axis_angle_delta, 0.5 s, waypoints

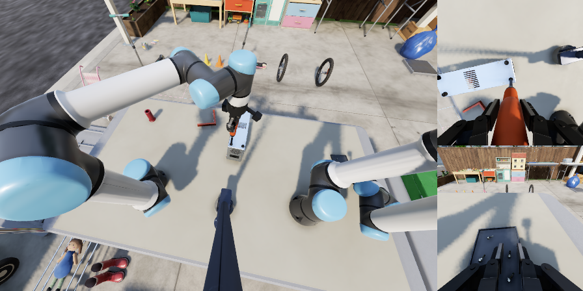R 345 -701 38, 88 2 -47, 2 -100 0, 22. L 296 13 334, 0 -1 -100, -97 26 -1, 42. Camera -95 12 846, 48 9 -87, 18 -98 0

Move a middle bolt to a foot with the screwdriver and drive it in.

right position: 0.0 0.0 0.0
left position: 0.1 0.1 -0.1; gripper: 3.3
